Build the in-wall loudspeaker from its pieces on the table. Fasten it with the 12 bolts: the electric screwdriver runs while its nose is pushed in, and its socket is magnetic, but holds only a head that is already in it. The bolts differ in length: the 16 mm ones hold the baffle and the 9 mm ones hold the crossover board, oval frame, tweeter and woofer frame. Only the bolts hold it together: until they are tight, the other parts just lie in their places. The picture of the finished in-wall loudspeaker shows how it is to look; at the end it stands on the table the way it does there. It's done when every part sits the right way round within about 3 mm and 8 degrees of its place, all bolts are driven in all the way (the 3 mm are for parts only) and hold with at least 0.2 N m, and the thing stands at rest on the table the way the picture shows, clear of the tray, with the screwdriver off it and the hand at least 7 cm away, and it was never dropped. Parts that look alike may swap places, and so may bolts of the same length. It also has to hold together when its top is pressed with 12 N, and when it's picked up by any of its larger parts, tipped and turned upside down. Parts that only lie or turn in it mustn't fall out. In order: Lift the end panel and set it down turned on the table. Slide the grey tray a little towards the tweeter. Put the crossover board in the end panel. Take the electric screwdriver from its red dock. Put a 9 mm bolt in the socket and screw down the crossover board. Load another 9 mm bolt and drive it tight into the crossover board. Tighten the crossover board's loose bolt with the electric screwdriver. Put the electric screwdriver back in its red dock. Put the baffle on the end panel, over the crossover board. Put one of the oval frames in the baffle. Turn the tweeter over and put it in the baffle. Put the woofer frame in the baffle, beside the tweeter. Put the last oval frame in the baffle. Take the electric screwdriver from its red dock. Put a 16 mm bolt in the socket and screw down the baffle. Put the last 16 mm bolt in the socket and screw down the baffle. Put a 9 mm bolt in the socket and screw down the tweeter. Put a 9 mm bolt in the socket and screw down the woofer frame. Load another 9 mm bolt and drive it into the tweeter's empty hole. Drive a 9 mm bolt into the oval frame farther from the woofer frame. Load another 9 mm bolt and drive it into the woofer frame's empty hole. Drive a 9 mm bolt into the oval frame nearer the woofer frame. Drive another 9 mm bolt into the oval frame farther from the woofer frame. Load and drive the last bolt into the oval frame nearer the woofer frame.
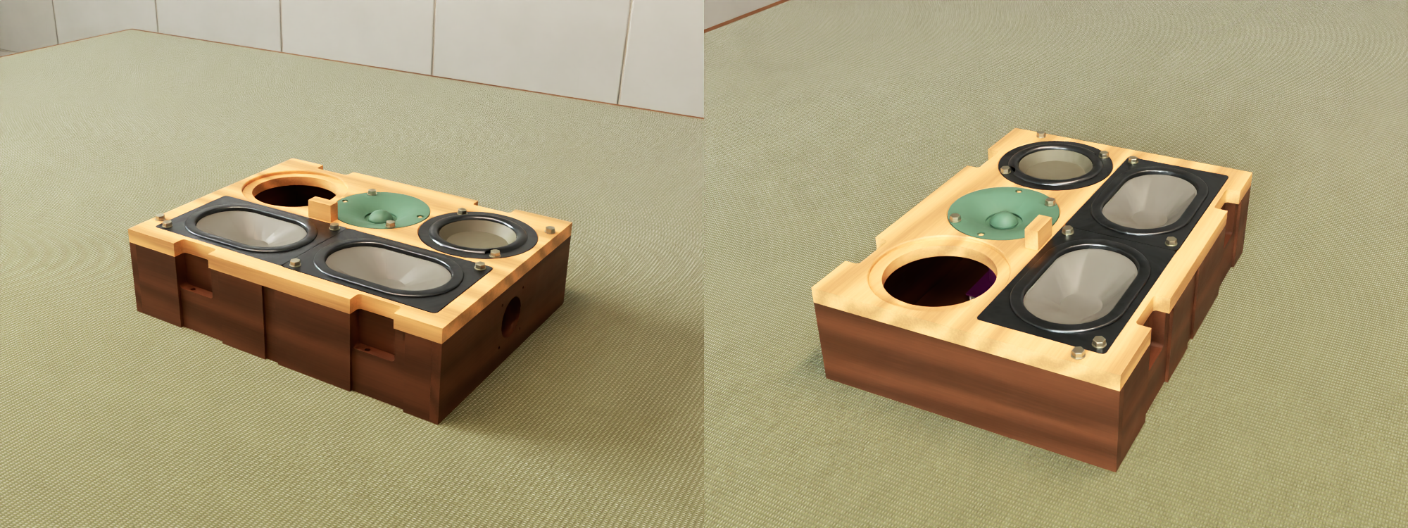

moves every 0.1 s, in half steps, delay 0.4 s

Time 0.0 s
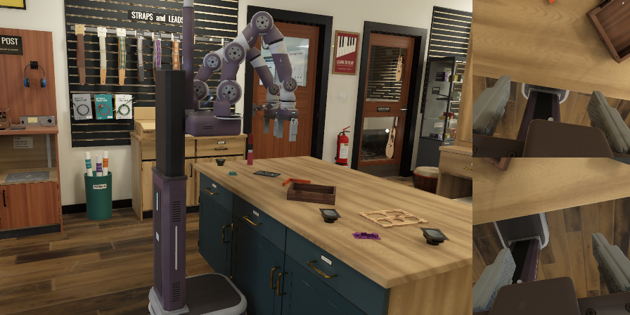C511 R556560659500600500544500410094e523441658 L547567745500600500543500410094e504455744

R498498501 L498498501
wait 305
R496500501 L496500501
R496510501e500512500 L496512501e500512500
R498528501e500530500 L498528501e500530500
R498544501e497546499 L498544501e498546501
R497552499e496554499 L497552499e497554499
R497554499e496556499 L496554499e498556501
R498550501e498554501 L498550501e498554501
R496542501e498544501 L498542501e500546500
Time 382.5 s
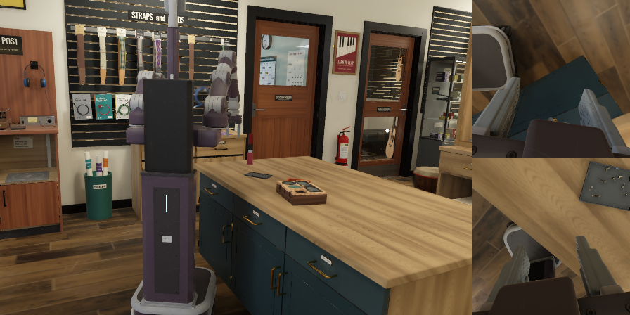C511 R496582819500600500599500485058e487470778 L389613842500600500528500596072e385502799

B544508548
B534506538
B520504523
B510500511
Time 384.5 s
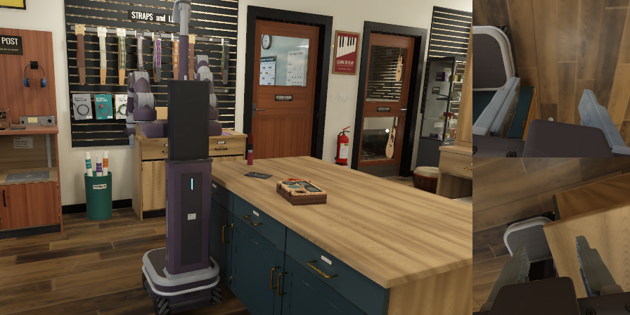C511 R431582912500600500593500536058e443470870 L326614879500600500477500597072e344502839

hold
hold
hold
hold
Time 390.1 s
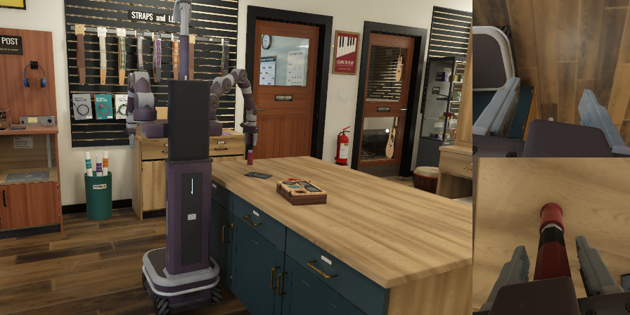C511 R526606900500600500581500441058e502490871 L326613879500600500477500597072e344502839

R497496499500500500469
hold
hold
hold
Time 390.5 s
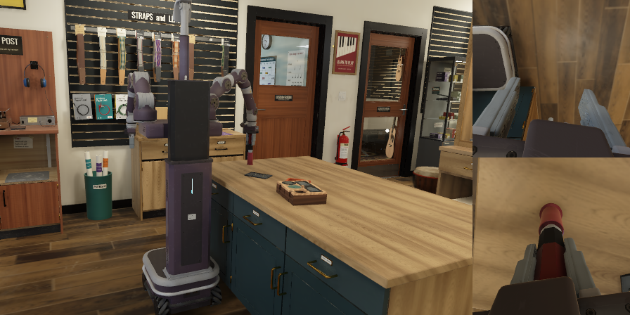C511 R527606899500600500581500441032e502490871 L326613879500600500477500597072e344502839

hold
hold
hold
hold
hold
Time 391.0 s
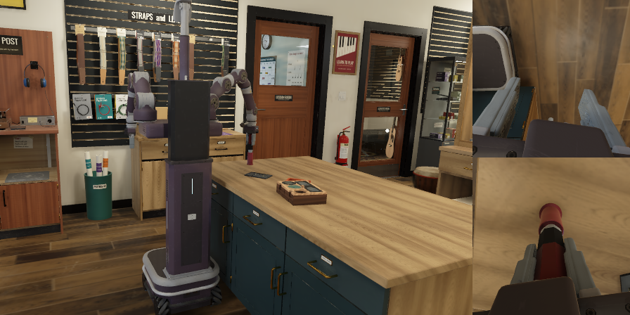C511 R527606899500600499581499441032e502490871 L326613879500600500477500597072e344502839

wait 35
L499498498500500500494
R499488498 L497498497500506500500
R499474498 L494498496500516500500
R499458498 L491498492499528503494
R499444496 L488498489497536503500
R501432496 L485498488497544503494
R501424497 L483500487497550503500
R500418500 L483500487497554503494
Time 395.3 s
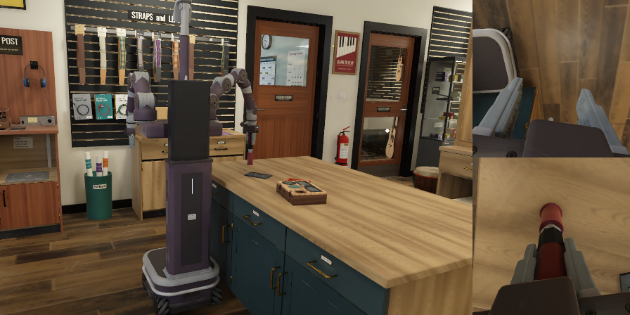C511 R527604900500600500581500441032e501488871 L326613879500600499482501598066e344502839

R499416498 L483500487494554502500
R499424496 L483498487492554503494
R497440499 L482498489494554502500
R480458503500490500500 L482498489494556502494
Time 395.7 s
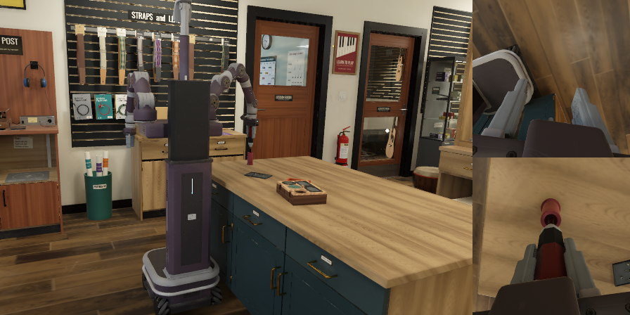C511 R527592900500600500581500441032e498480866 L323613877497600498513503599054e343502839

R459468510500478500500 L483498487492556503500
R433478514500464500500 L482498485492554501494
R417488516500456500500 L480498486492554501500
R413494517500452500500 L481498487492554501494
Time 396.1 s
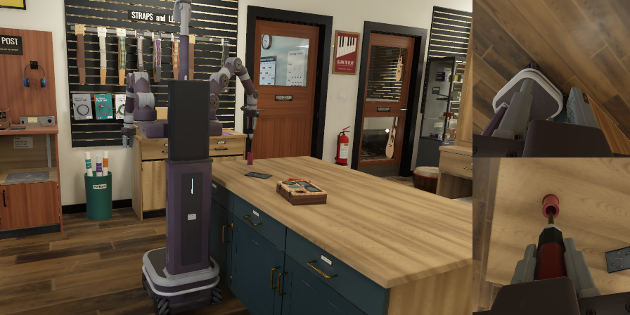C511 R526577900500600500581500441032e493472861 L319613875494600495550507586042e342502839

R416496520501452502500 L483498489491554499500
R427498516501458502500 L485498488489554499494
R439500512501464502500 L483498487489554499500
R458504506501476502500 L483498487491554499494
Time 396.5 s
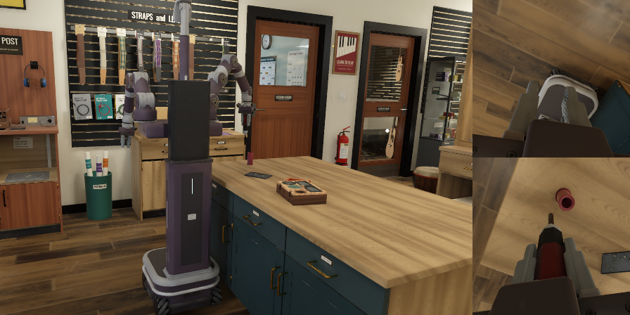C511 R514573903500600500592499461032e485468861 L315613873491599492580512559030e341502838

R475512502500486500500 L483498487490554497500
R489512499 L483498487489554498497
L483500487489554498500
L483500489489554498500
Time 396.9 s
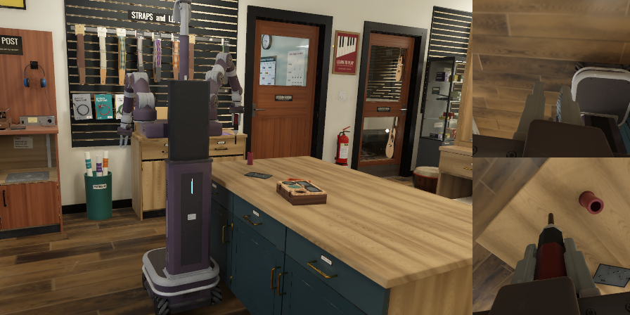C511 R499573907500600500600500491032e478467863 L312613871488599489596514522018e340502839

L483498487489554498500
L483498487488552496500
L483498487486552496500
L485498488488546496500
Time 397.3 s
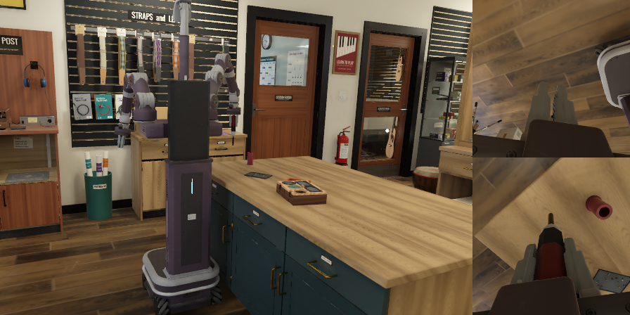C511 R496576908500600499600500497032e477468864 L309613869485598487598513482009e339503838

L489498491490538497500
L491500492493528498500
L494500494495520498500
L496498495497512499500
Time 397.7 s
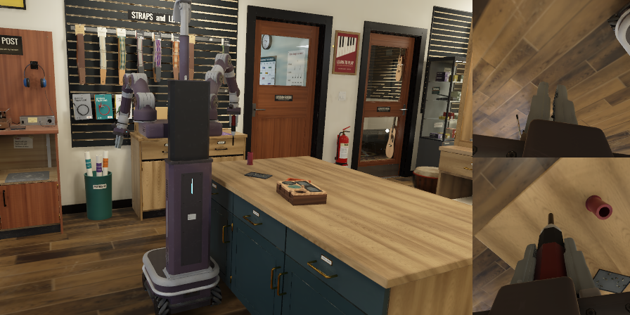C511 R496576908500600500600500497032e477468864 L305613866482597484584506445009e337503838

hold
hold
hold
hold
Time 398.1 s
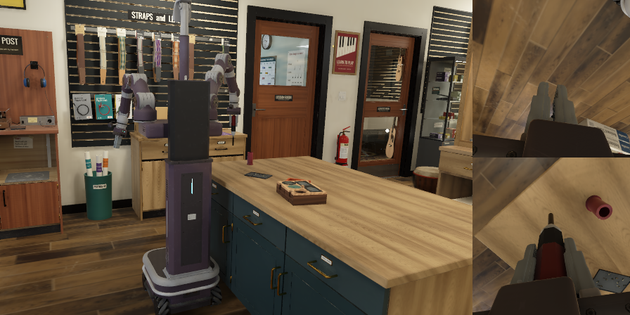C511 R496576908500600499600500497032e477468864 L303613865480596483570501429009e337503839

B498502495
B491507482
B483515464
B476521448
B472525439
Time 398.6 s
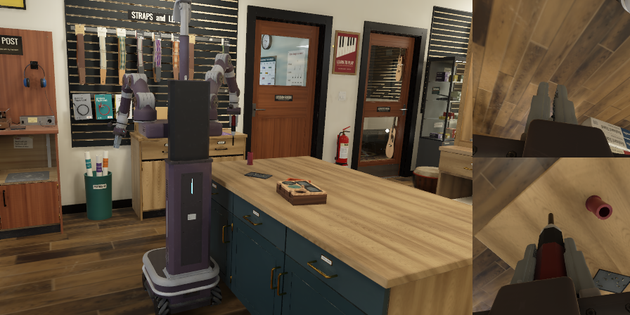C511 R496576908500600499600500497032e477468864 L303613865480596482568501427009e337503838

B471526438
B474523445
B481516459
B490508478
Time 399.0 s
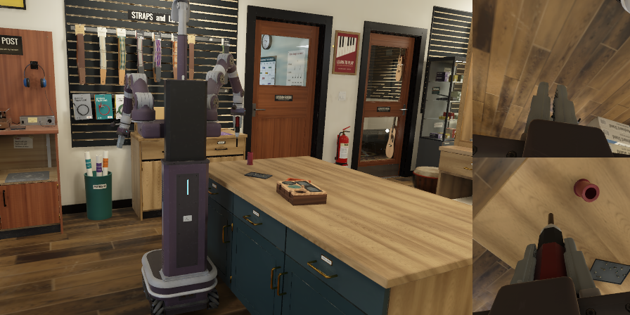C511 R503576897500600499599500490032e481467851 L307613868479596484563500422009e340503838

B494503486
B490501478
B482502461
L501494489 B474504446
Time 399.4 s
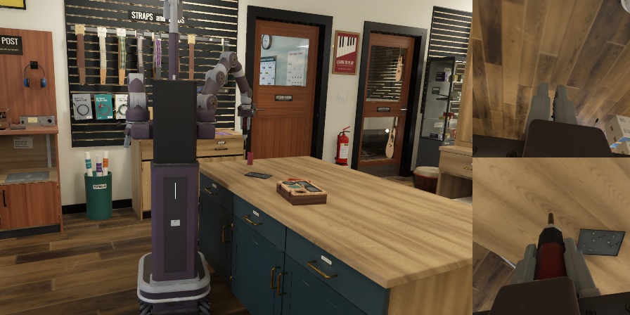C511 R516575864500600500596500472032e487468828 L318613870477596488548501412009e345504837

R501492485503500501500 B470505438
B471505439
B475504447
B482502461
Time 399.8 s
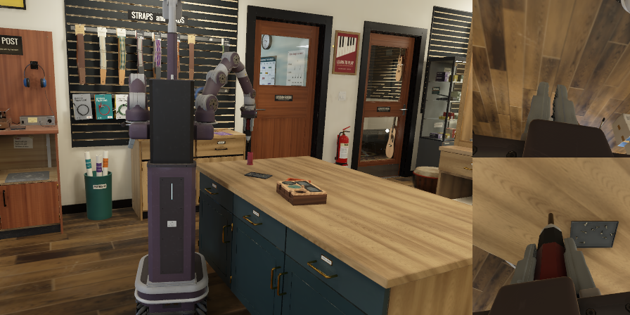C511 R521576857500600499595499467032e491468818 L324614874476596489543500410009e350503837

B491501479
B495499486
B491496477
B483493459
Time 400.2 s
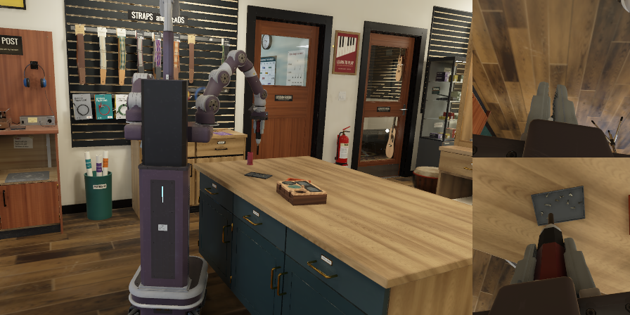C511 R535576823499600500587501452032e499468792 L344612873474596494527501404009e363503835

B477491445
B475490439
B475490441
B479492449
